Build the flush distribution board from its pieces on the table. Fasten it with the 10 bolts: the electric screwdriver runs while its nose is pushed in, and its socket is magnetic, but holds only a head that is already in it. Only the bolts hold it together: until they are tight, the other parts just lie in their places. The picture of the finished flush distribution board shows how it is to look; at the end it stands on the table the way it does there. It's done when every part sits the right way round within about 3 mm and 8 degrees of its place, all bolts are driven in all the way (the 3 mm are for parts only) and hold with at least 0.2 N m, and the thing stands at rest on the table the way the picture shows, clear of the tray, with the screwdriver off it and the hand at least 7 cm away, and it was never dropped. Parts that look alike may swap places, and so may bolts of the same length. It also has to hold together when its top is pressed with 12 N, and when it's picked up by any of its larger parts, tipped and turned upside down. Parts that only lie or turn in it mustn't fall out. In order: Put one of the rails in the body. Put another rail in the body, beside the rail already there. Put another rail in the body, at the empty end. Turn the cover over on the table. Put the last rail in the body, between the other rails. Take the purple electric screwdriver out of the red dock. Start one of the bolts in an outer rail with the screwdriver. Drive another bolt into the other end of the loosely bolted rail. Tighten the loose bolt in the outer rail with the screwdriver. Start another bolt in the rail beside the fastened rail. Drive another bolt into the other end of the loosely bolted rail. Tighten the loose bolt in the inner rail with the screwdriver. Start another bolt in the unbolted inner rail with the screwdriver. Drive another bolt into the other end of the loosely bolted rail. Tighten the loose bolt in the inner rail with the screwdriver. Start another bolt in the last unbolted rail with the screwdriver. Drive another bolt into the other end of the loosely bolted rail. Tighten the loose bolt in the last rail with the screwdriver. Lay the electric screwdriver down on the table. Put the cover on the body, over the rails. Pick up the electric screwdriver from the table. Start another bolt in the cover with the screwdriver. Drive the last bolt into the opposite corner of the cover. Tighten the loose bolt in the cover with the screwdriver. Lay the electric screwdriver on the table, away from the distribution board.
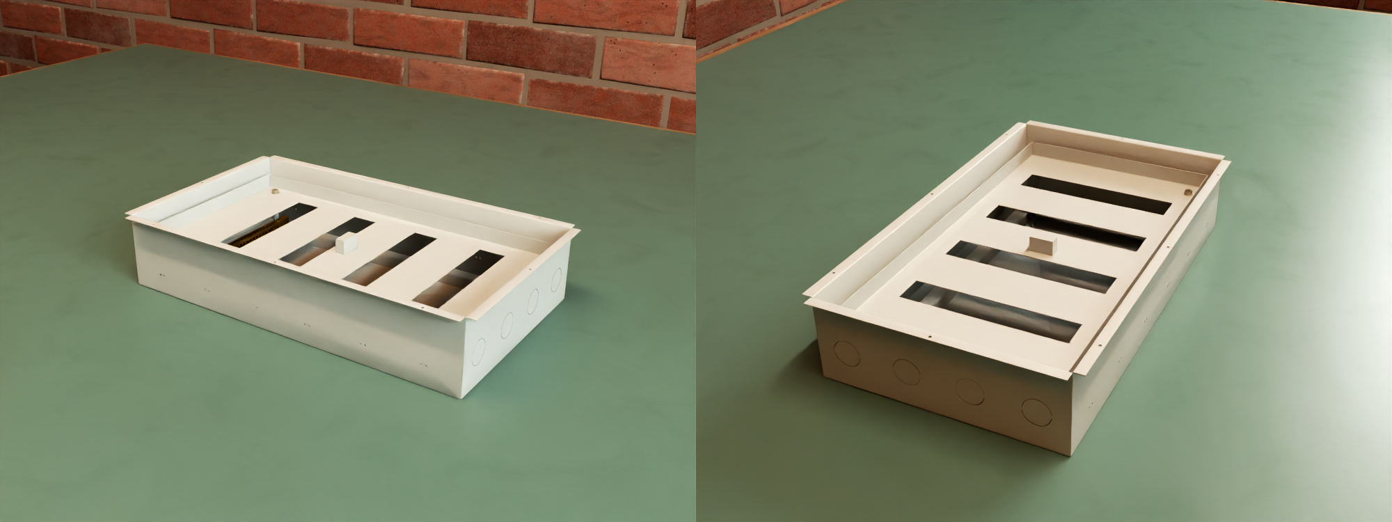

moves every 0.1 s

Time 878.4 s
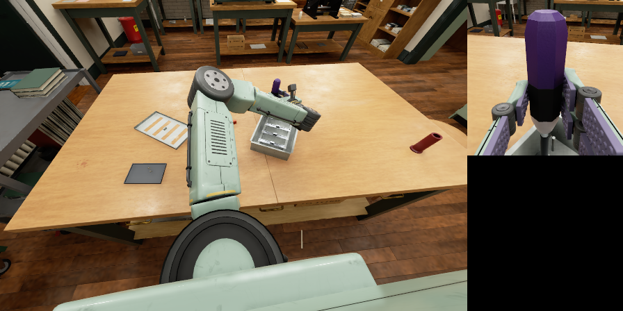C553 R550608419473521594596500527030e487557340 E492554

R500471500
R500460500
R506457500496496499500e502488497
R516461499491490497500
R525470498486484495500
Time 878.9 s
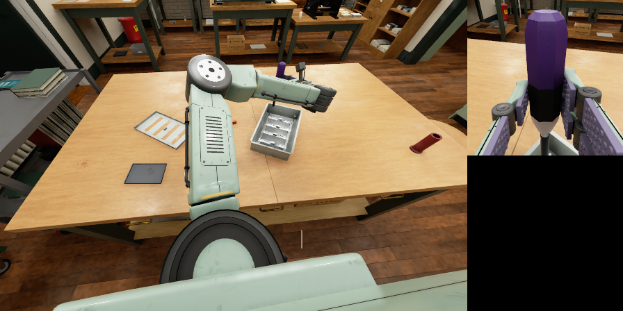C553 R552589420468528590594500534030e488551339 E492554

R530480495484482493500
R532486493483480490500e562501499
R530491490483479489500
R529495487484479487500
R526502484484478485500
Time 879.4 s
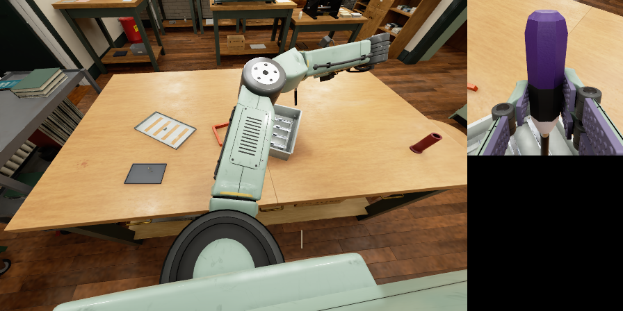C553 R568583415448561560576500565030e519553337 E492554

R523507481486478484500
R524511476487478483500
R524513472489478482500
R524515467489478481500
R524517464491478480500e499501500
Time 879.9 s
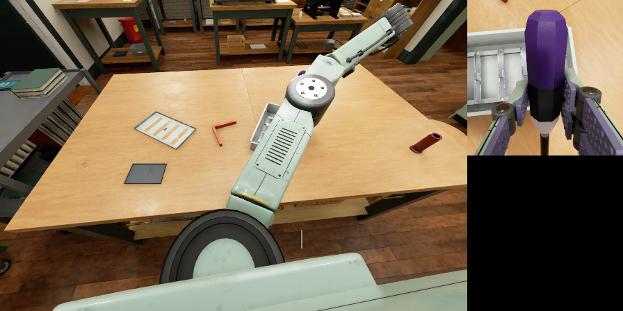C553 R580589402456587522544499590030e542557330 E492554

R526521460493478479500e476502513
R526524459494479479500e461503519
R528528457495479478500e455502520
R528534457496480480500e456509518
R529541457498481481500
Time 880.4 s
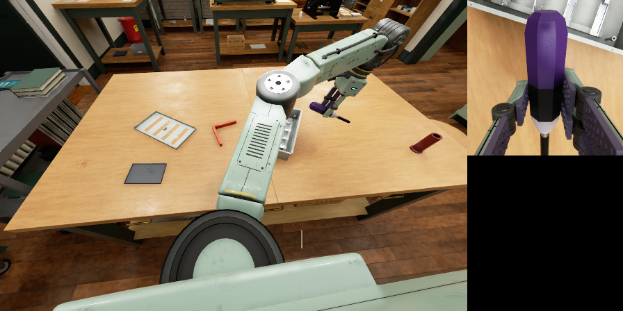C553 R595604380487599503506498600030e524559338 E492554

R531548458499482481500e467530513
R533553460500483482500
R531552465501485484500
R529551470502487486500
R520543479502491490500
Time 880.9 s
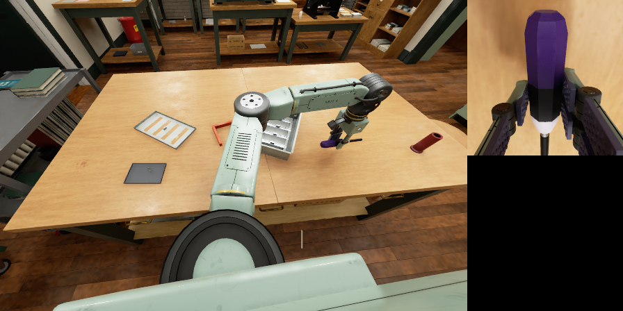C553 R611630361515599505477499597030e513576342 E492554

R510532488501496494500
R502517496
R499508499
hold
hold
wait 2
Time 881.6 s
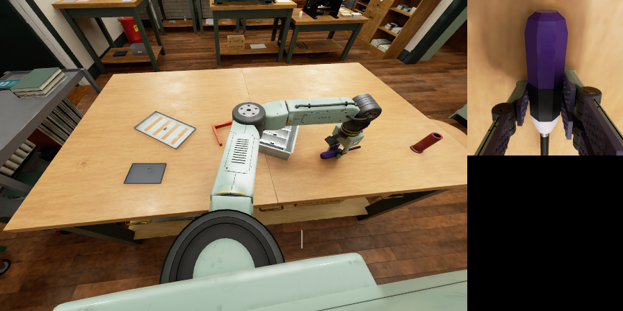C553 R614639358520598506473500596030e512582342 E492554

R500501500
R500502500
R500503500
R500502500
R500499500
hold
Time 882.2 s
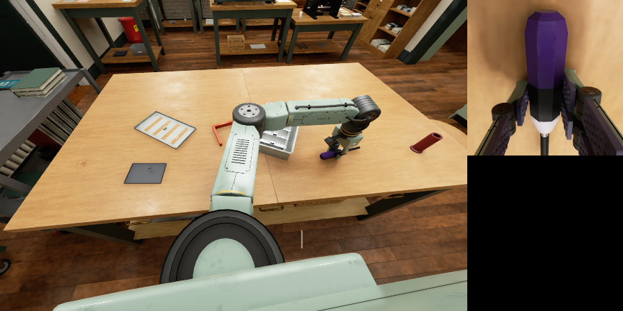C553 R614640358520598506473499596030e512583342 E492554

hold
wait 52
R500500500500500500516
hold
hold
hold
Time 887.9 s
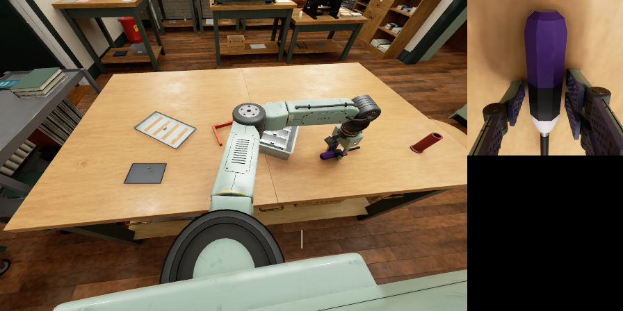C553 R614640358520598506473500596046e512583342 E492554

hold
hold
R500496500
R500487500
R498475501500500500503
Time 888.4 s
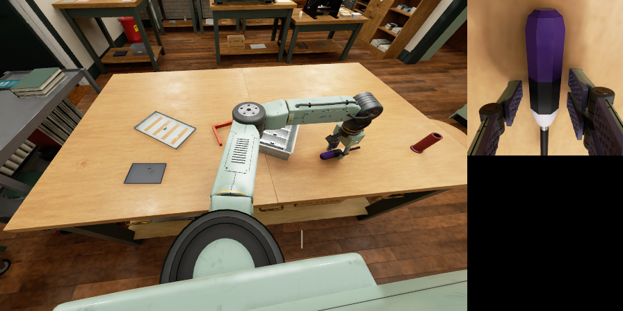C553 R614637358520598506473500596046e512582342 E492554

R493466502499499500503
R481464504499498501497e485481502
R466469506500496501500
R455474509500495501500
R450478509499495502500e458489500
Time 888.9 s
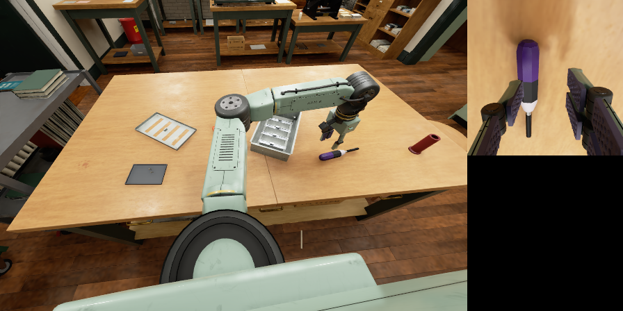C553 R599622361519598507468500595044e501576344 E492554

R450478509499495502500
R450479508499494502500
R450480508499494502500e459490494
R450484507498495502500
R449486508499495502500
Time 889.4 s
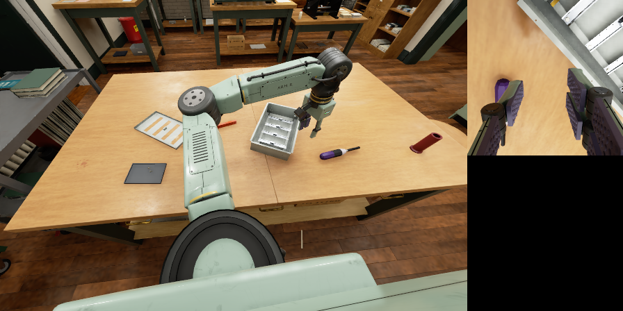C553 R572610365516599507458500591044e479570341 E492554

R449489509499494502500e461495488
R448491510499494502500
R446492510498494502500
R446494509498494502500e462499483
R445498509499494502500
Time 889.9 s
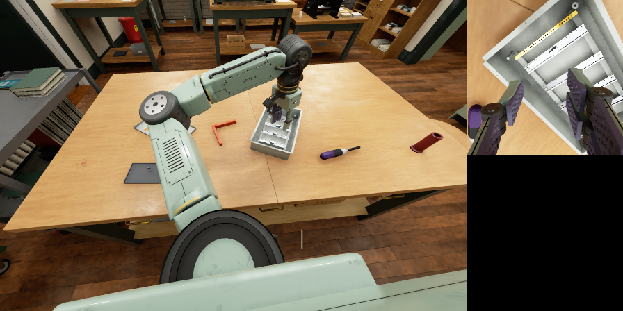C553 R544606370512599507448500586044e458569333 E492554

R446499509499494502500
R447498509499494502500e467501479
R446498508499494502500
R446499508499494502500
R447501508498494502500e474502478
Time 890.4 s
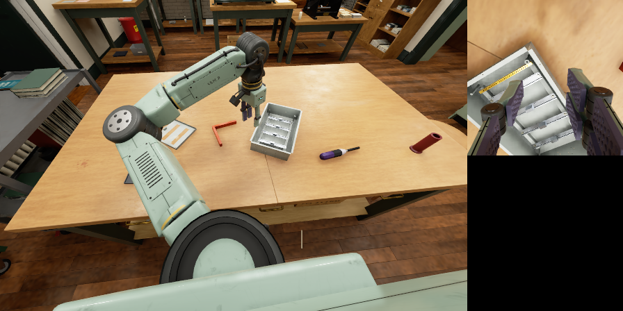C553 R516606375509599507440500580044e441571322 E492554

R446502509499494502500e475498476
R446501509499494502500e476487473
R446499509499494501500e479485475
R445498510499494501500
R445500511499494502500
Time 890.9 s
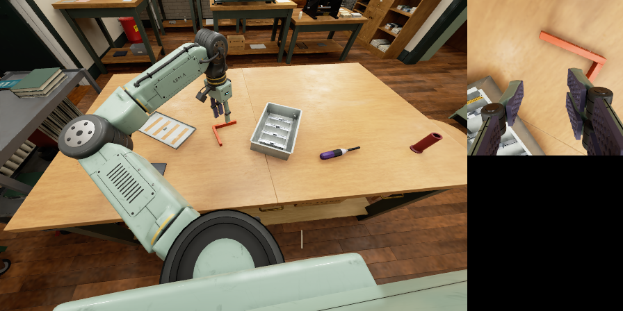C553 R487605380507600506431501572044e429567310 E492554

R445502511499494502500e488500484
R447501509499494501500
R446502508499494502500
R447503508499494502500e493499489
R447505509499494502500
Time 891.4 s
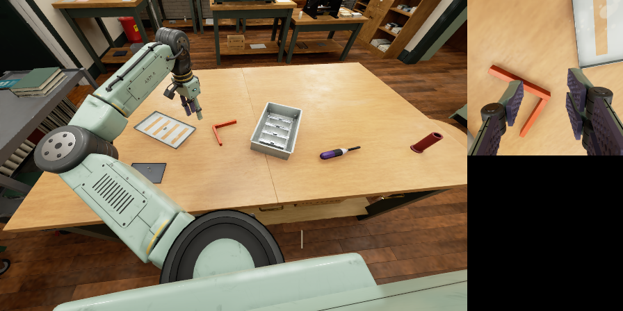C553 R459606384504600504424501565044e423567302 E492554

R447505509499494501500
R445507509499494501500e497500495
R445509510499494502500
R446509510499494502500
R448511509499495502500e502501504
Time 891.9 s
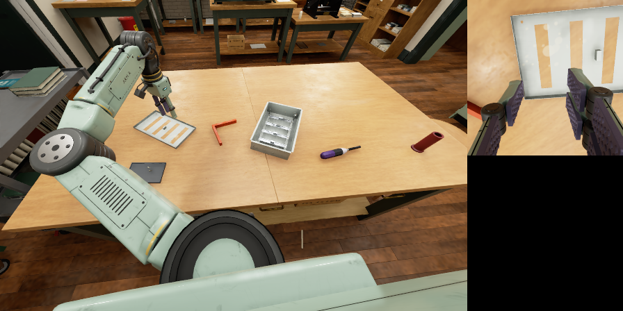C553 R430610389502600501417501556044e422567300 E492554

R449513509499495502500
R452514509500495502500
R459513508500495501500
R471510506500496501500
R484505503
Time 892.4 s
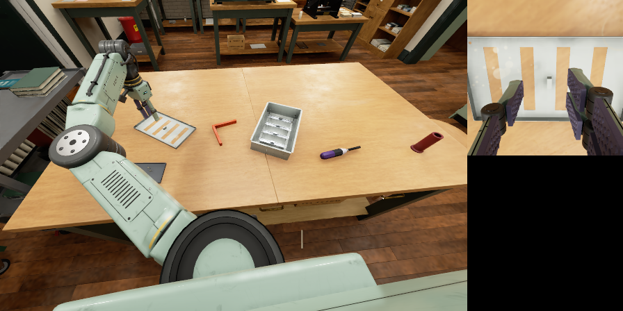C553 R409616392501600500413501549044e425570305 E492554

R494502502
R499500501500500501500
hold
hold
R500500500
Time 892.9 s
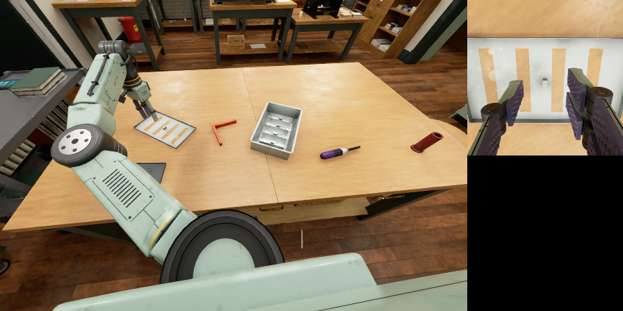C553 R408616393500600500413500549044e425570306 E492554

Re499496499
hold
hold
hold
hold
hold
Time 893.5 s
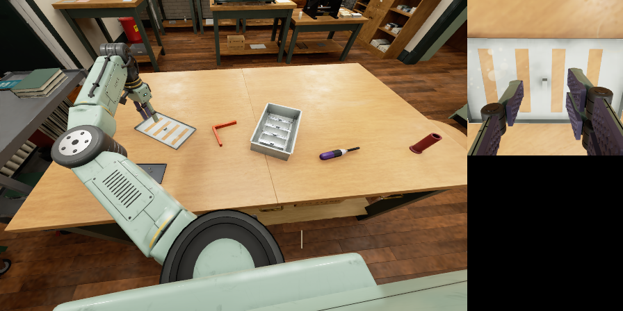C553 R408618393500600500413500549044e425570305 E492554

hold
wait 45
R500501500500500500486
R502506503
R504513506
R506523510
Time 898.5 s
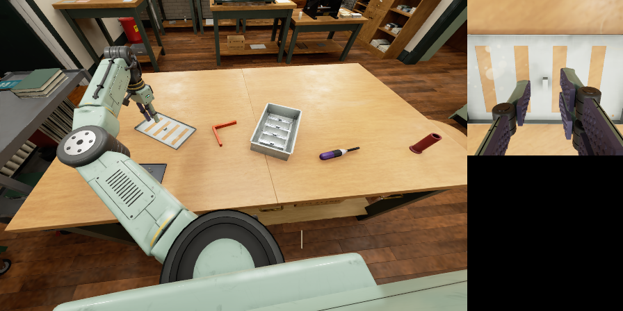C553 R409622394500600500413500549030e426572306 E492554

R507530513
R508533514500499500500
R506531513
R504527509
R502523504
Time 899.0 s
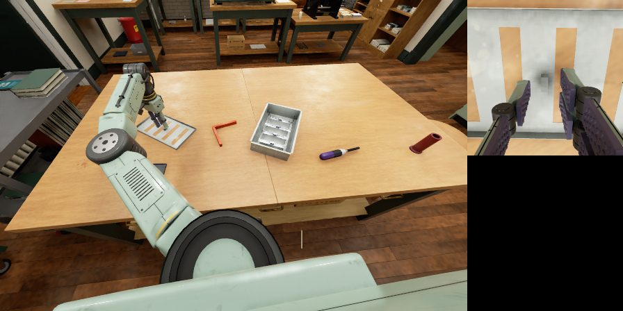C553 R412637400501600499412501548030e430580312 E492554

R501518501
R501514500e499504498
R500507500
R500502500
R500501500
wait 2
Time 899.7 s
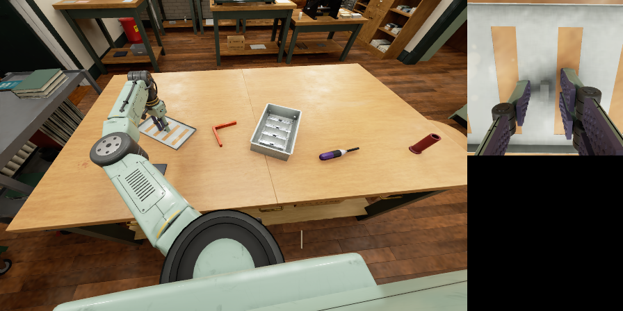C553 R412643401500600500412500548030e430583312 E492554

R500500500500500501470
hold
R500500500500500500500
R500500500
hold
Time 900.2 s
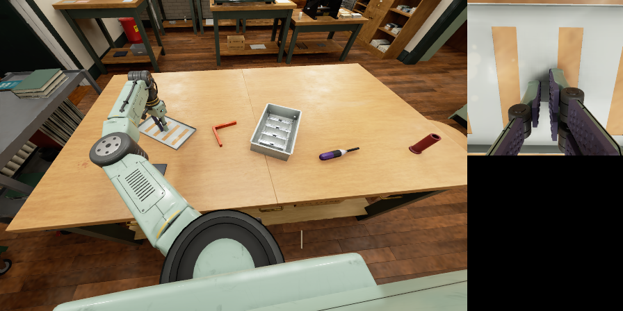C553 R412643400500600500412500548008e430583312 E492554

hold
hold
hold
hold
hold
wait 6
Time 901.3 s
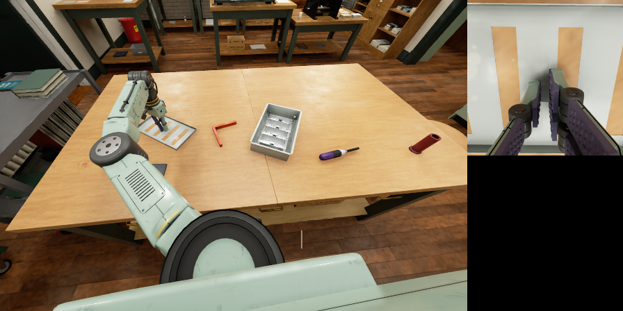C553 R412643400500600500412500548007e430583312 E492554

R500496500
R500486500
R500476500
R501469500
R506469499500498500500
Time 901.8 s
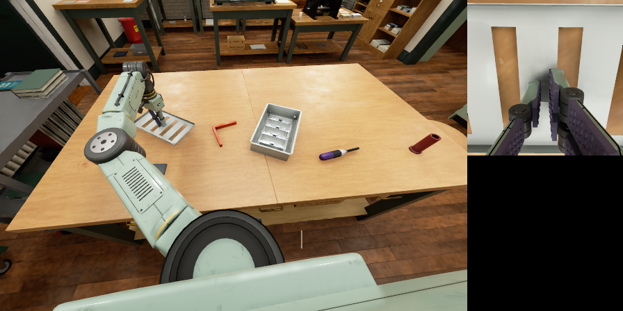C553 R413633400500600500412500548007e430579312 E492554

R516475498500495500500
R528483497500492500500e494492493
R542490496500488500500
R551494496499485500500
R557496496499484499500e500501500
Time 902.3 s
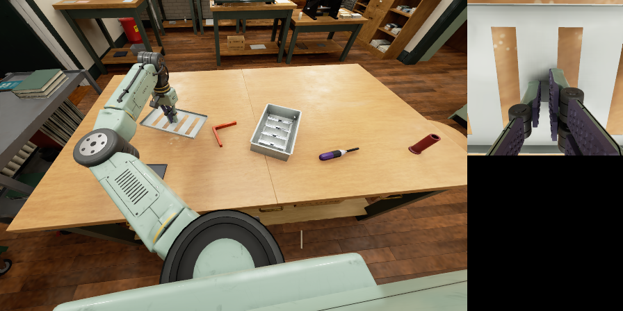C553 R433626399499600500404499529007e428577309 E492554

R557497496500484499500
R555497494500484499500
R555497493500484499500e505501506
R555496494499484499500
R557496495499483499500
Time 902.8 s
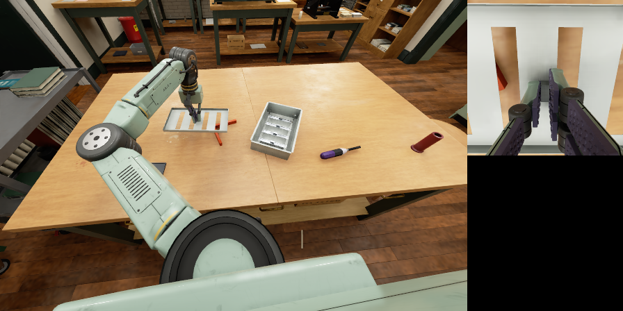C553 R462622395500600500400500499007e430574311 E492554

R557495496500483499500e513498515
R553497495500484500500
R555497494500484499500
R555498495500484499500e518500517
R556497495500483499500
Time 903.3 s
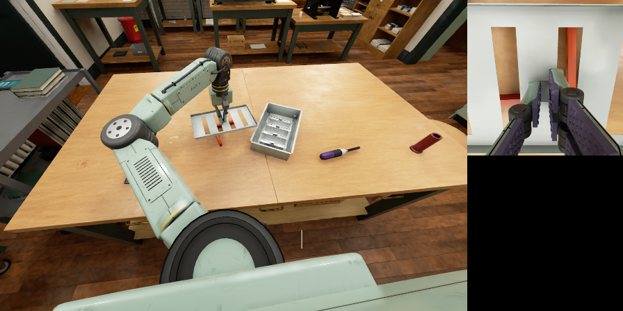C553 R491621393500600500405500469007e438575320 E492554

R554496495500484500500
R555495494500484500500e525496520
R555496494500484500500
R556497495500483499500e530495520
R556498495500484499500
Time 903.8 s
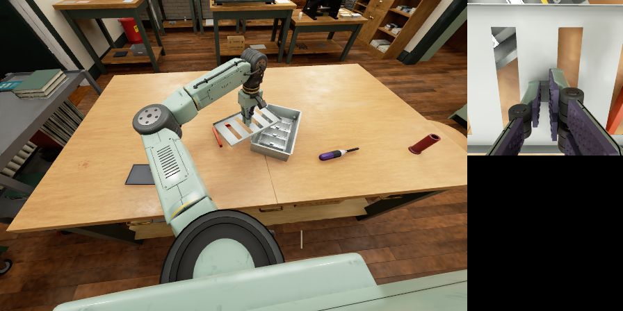C553 R520622390500600500419500441007e452575330 E492554

R558497495500484500500
R557497494500484500500e537496517
R554497494500483500500
R553497495501483499500
R555496494501484499500e540496512
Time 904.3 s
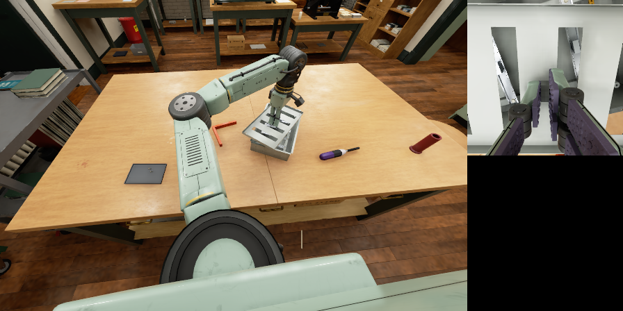C553 R550620387500600500440500420007e472573339 E492554

R553497494500484500500
R551496494500485500500
R543497495501487500500e535495505
R533496496501490499500
R521497497500494499500
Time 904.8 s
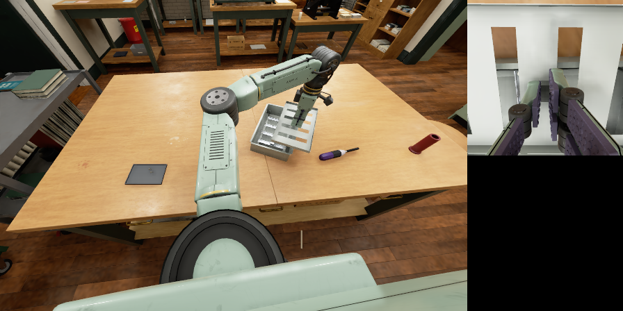C553 R572619384500600500461500408007e492571343 E492554

hold
R502499500
hold
hold
hold
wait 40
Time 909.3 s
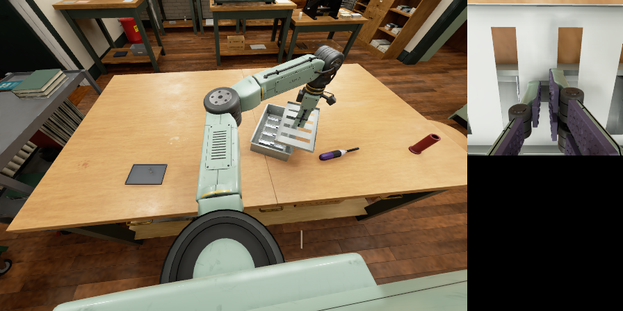C553 R574619384500600499462499408007e494572343 E492554

R494500502
R486502506
R475503511
R467504514500499500500
R465505514e474501497
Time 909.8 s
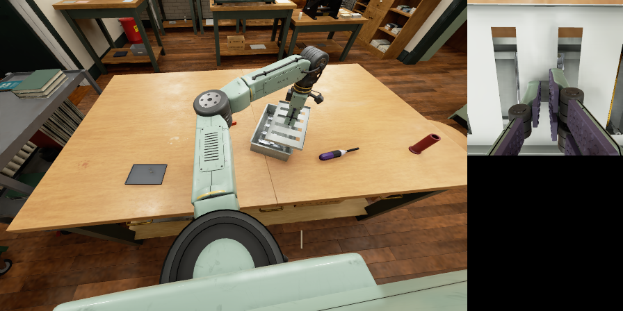C553 R562621389500600500462500407007e487573343 E492554

R468506512
R479509508
R488512504
R496515502
R499517501
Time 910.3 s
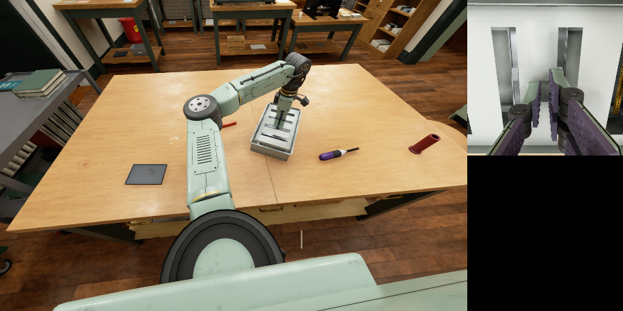C553 R554627392500600499462500407007e480576342 E492554

R500517500
R500515500
R500510500
hold
hold
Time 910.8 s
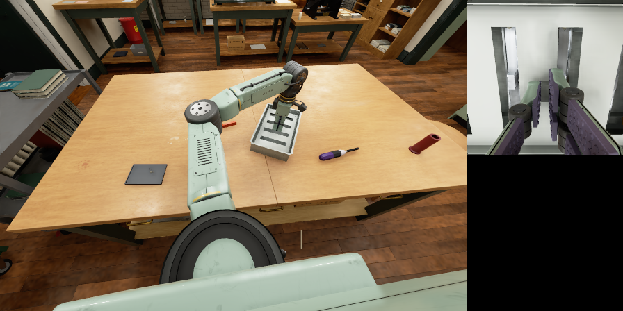C553 R555633392500600499462500407007e480580342 E492554

R500499500
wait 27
R500500501e499497500
R500501501
R499501501
hold
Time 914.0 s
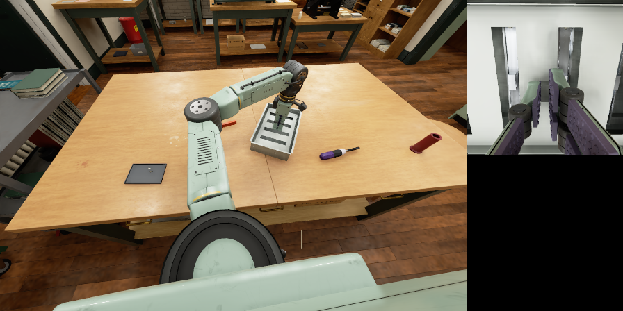C553 R554632392500600499462500407007e480578342 E492554

R499501500
R500502500
R500503500
hold
R500499500
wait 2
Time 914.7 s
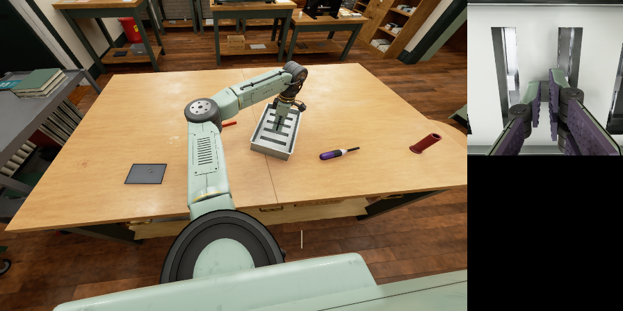C553 R554633392500600499462500407007e480579342 E492554

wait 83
R500500500500500500519
hold
hold
hold
hold
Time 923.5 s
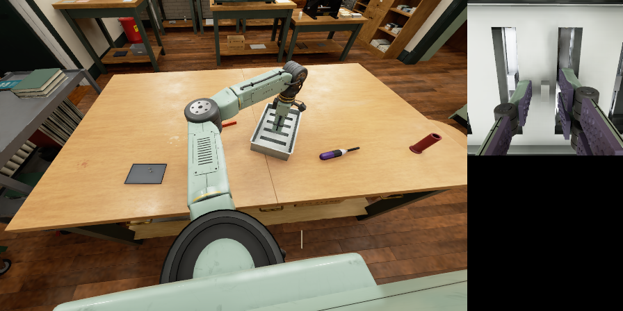C553 R554633392500600499462500407026e480579342 E492554

hold
R500495500
R500486499
R501474499501501500500
R503464499501502500500
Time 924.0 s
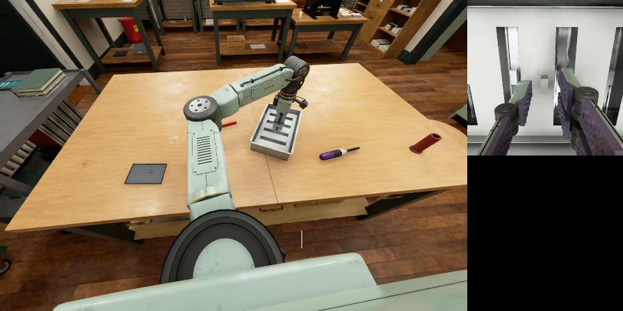C553 R554627392500600500462500408026e480576342 E492554

R508466496500508501530
R516477491501519502500e514484502
R523492486502528503500
R528500483502534503500
R529503483503536504500e518497502
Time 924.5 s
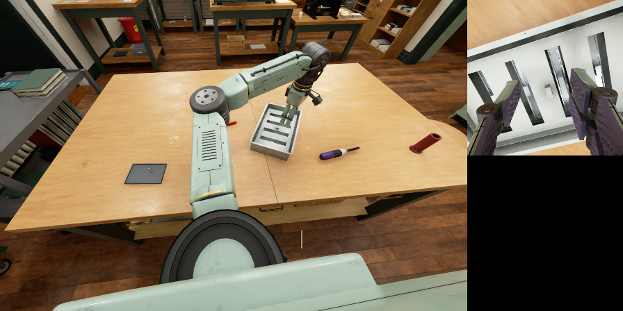C553 R563617387497600503431500428054e487570342 E492554

R531504483504537503500
R531503483504537502500
R530504483504536502500e514499501
R530504484504536501500
R532504483504537500500
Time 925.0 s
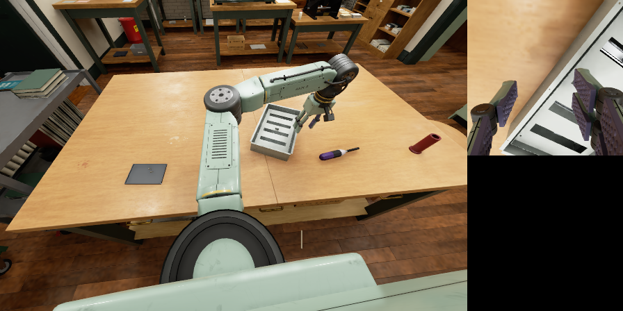C553 R580620378498599513401500487056e495570343 E492554

R531504482504537499500e511502500
R531503482505537499500
R531503482505537498500
R532502482504537498500e509504501
R531503482504537497500
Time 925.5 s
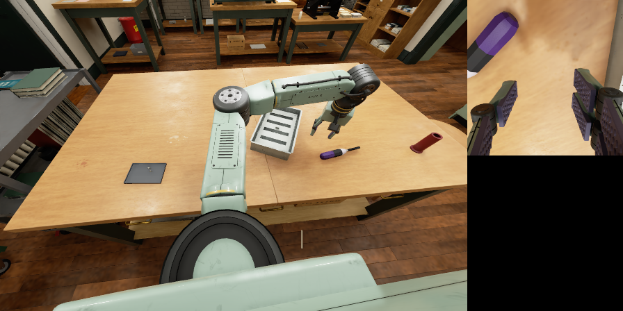C553 R596621369511598518415500552056e501571343 E492554

R531503481503537497500
R530505481503536496500e509509500
R530504482502534496500
R524503485502529496500
R518502489501521497500
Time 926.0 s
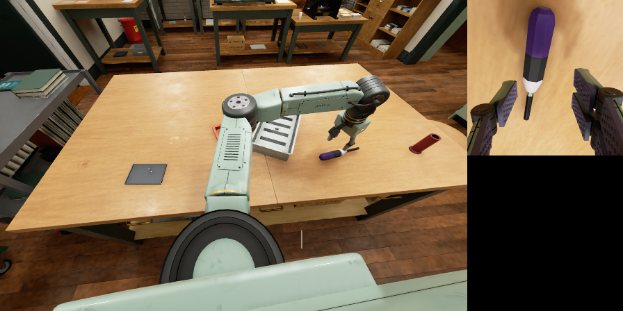C553 R611624359526596511461500592056e506576343 E492554

R511501493500514498500
R505500497
hold
hold
hold
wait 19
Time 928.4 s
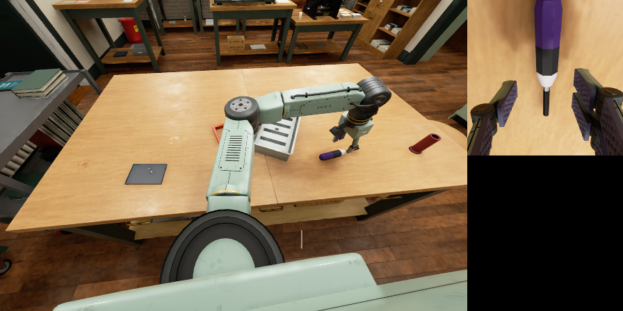C553 R614624358529595508473500596056e508578343 E492554

R500501500500500500488
R500508501
R500518501e499506500
R500528502
R499533502
